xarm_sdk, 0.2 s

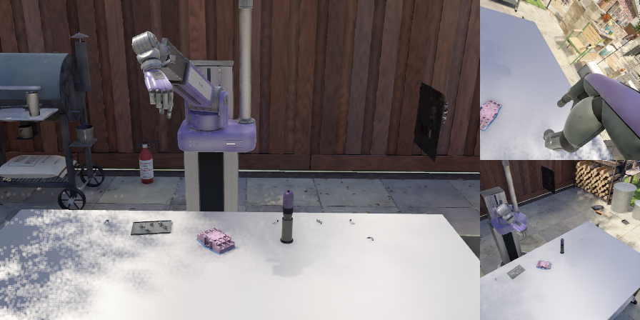R 642 -75 488, -1 -1 -100, 85 53 -1, 24, tips 15 17 122, 16 75 123, 6 36 87, -9 32 78, -18 32 71. Base. Camera 2116 199 877, -94 -2 -35, -2 100 0
arm.set_servo_cartesian([641.9, -75.4, 488.2, -179.2, 0.4, 121.9])
arm.set_gripper_position(222)
arm.move_thumb(15.1, 16.6, 122.2)
arm.move_index(15.5, 75.4, 123.2)
arm.move_middle(6.1, 36.5, 86.7)
arm.move_ring(-8.6, 31.6, 78.2)
arm.move_little(-18.4, 32.2, 70.6)
base.move(0.0, 0.0, 0.0)

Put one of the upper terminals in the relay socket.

arm.set_servo_cartesian([623.0, -40.1, 451.2, -179.6, 0.3, 131.2])
arm.set_gripper_position(146)
arm.move_thumb(15.1, 23.1, 122.2)
arm.move_index(15.5, 69.1, 123.1)
arm.move_middle(6.1, 36.4, 86.6)
arm.move_ring(-8.7, 31.5, 78.0)
arm.move_little(-17.7, 32.3, 70.7)
base.move(0.0, 0.2, 0.0)
